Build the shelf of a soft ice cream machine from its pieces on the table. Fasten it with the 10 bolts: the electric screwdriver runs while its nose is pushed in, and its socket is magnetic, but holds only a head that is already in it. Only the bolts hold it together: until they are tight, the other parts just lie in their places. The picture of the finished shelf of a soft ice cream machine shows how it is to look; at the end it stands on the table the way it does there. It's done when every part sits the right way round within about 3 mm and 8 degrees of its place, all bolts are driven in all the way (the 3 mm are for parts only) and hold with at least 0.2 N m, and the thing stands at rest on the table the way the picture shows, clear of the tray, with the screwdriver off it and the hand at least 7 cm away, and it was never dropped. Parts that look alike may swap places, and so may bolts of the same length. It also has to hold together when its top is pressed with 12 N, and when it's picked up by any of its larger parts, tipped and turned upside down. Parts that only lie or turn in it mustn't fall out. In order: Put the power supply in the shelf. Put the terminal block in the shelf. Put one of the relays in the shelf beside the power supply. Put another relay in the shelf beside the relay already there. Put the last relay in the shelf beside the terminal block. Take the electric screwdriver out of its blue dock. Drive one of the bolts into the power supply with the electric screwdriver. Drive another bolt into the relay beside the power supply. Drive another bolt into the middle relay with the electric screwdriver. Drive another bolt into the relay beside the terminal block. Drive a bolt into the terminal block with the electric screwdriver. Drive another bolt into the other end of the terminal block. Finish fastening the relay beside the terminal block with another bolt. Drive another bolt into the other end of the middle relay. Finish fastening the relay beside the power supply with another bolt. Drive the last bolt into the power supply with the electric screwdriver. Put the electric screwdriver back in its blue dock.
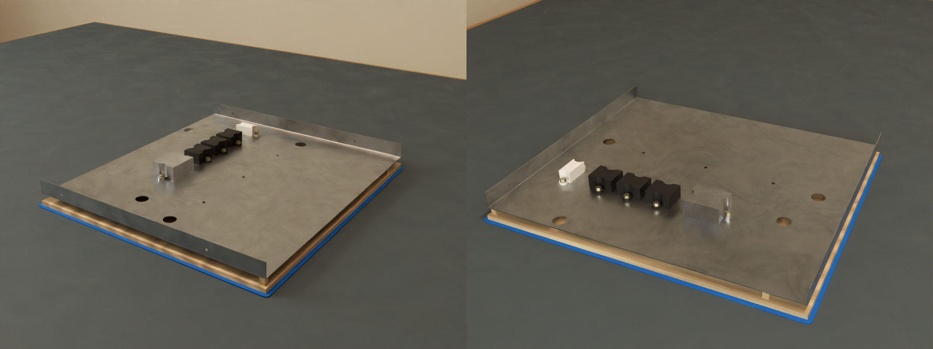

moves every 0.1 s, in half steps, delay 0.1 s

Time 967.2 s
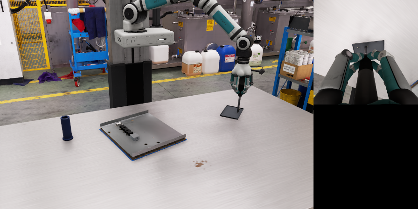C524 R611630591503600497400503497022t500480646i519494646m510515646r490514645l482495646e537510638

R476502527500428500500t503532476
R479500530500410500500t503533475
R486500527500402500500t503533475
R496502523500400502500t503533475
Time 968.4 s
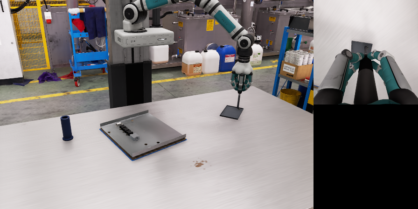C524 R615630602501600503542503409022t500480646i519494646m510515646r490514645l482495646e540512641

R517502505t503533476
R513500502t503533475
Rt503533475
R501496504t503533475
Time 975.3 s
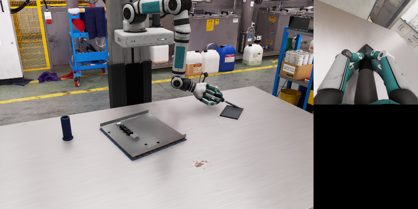C524 R588649608592535485470542414021t500480646i519493646m510515646r490514645l482495646e528525619

R508502501t502532476
R508500501t502532476
R508500499t502532476
R506500497498500502500t502532476
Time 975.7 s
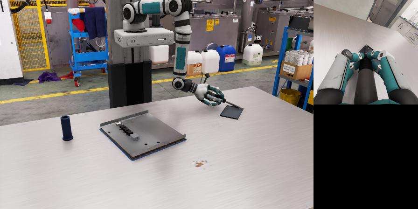C524 R590649608593535485470544415021t500480646i519493646m511515646r490514645l482495646e529526620

R506500497494498503500t502532476
R504500499483492505500t502532476
R500498500467486508500t502532476
R498498500465484510500t502532476
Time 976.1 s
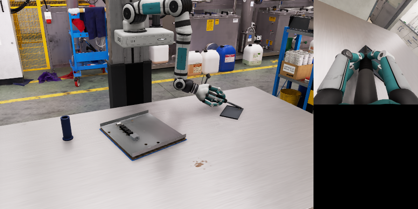C524 R591650607593534485474531409021t500480646i519493646m511515646r490514645l482495646e529526620

R498498500475488508500t502532476
R498498500494498503500t502532476
R496498503516508499500t502532476
R492496501522510500500t502532476
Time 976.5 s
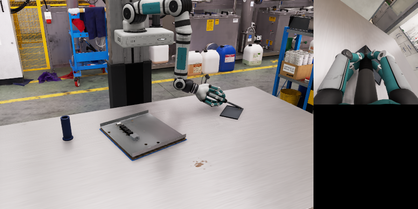C524 R591650607593534485476526406021t500480646i519493646m511515646r490514645l482495646e529526620

R486490502514506502500t502532476
R478486504t502532476m478463463
R472482505t502532476r522469469
R468482506500500500500t502532476
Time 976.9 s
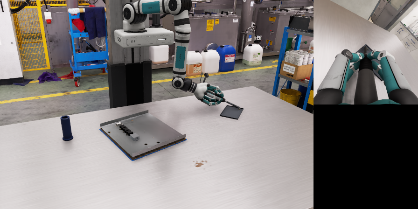C524 R587648608592536485473532409021t500480646i519494646m510515646r490514645l482495646e527523619

R472486503t502532476
R482490503t502532476
R492494501t502532476
Rt502532476
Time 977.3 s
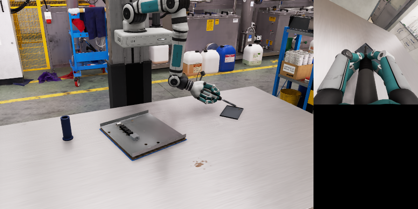C524 R583646608592536485473532409021t500480646i519494646m510515646r489514645l482495646e525522618

Rt502532476
Rt502532476
Rt502532476m479463463
Rt502532476
Rt502532476
Rt502532476
Rt502532476
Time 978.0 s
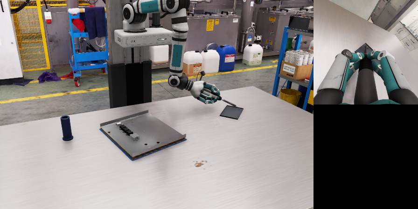C524 R583646608592536485473532409021t500480646i519494646m510515646r489514645l482495646e525522618

Rt502532476
Rt502532476
Rt502532477
Rt502532477
Rt502532477
Rt502532477
Rt502532477
Rt502532477
Rt502532477
Rt502532477
Rt502532477
Rt502532477
Rt502532477
Rt502532477
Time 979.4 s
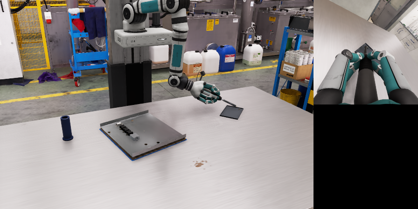C524 R583646608592536485473532409021t500480646i519494646m510515646r489514645l482495646e525522618

Rt502532477
Rt502532477l539510466
Rt502532477
Rt502532477r523470469
Rt502532477l539511466
Rt502532477
Rt502532477
Rt502532477i456516455
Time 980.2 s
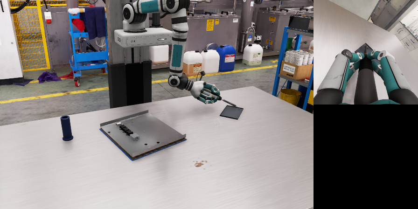C524 R583646608592536485473532409021t500480646i519494646m510515646r490514645l482495646e525522618

Rt502532477
Rt502532477
Rt502532477
Rt502532477
Rt502532477
Rt502532477
Rt502532477
Rt502532477
Rt502532477
Rt502532477
Rt502532477
Rt502532477
Rt502532477
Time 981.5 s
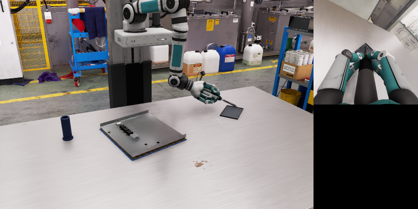C524 R583646608592536485473532409022t500480646i519494646m510515646r490514645l482495646e525522618

Rt502532477
Rt502532477
Rt502532477
Rt502532477
Rt502532477
Rt502532477
Rt502532477
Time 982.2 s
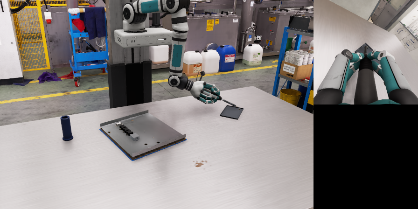C524 R583646608592536485473532409022t500480646i519494646m510515646r490514645l482495646e525522618

R496492501t502532477
R489482498501502504500t502532477
R478466492500506510500t502532477
R460444483497510519500t502532477
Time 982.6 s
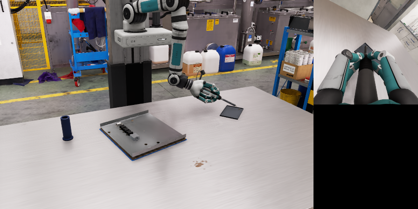C524 R582644608591538484472531409022t500480646i519494646m510515646r490514645l482495646e525520618

R445432475495514527500t502532477
R432432469496518533500t502532477
R425440465496520535500t502532477
R420448459496522537500t502532477
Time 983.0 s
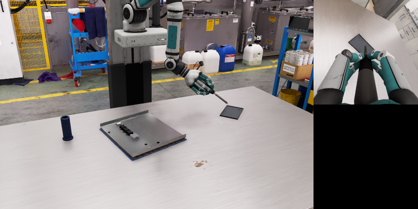C524 R570632602579555473456521413021t500480646i519494646m510515646r490514645l482495646e517499622

R419454457498524537500t502532477
R417458456502524534500t502532477
R414462452504526534500t502532477
R416468448506528532500t502532477
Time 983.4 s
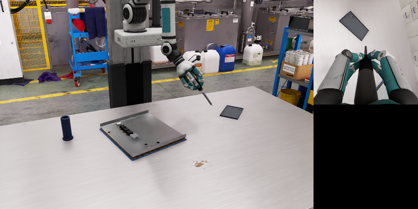C524 R550622591554574461436506423021t500480646i519494646m510515646r490514645l482495646e503476632

R421472443509528527500t502531477
R424478438510528525500t502531477
R424480436512528522500t502531477
R424482438514526520500t502531477
